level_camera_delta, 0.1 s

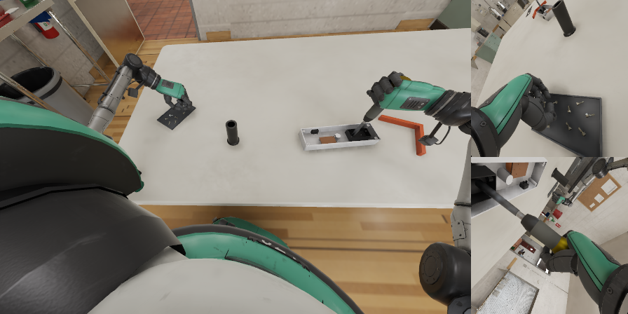R 390 319 409, -9 9 99, -99 9 -9, 0, tips 35 61 104, 20 35 71, 5 34 70, -9 30 66, -21 29 64. L -256 484 506, 3 100 0, -100 3 -1, 2, tips 18 -35 106, 19 -59 108, 6 -44 74, -10 -40 66, -21 -39 60. Base. Head 26 54. Camera 502, -5 87 48, 100 6 0

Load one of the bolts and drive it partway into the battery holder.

R495512517489500497500t499501499i501508486m499508486r499511488l499510483 L500511501500506500500t500500500i500500500m500500500r500500500l500500500 B500500500
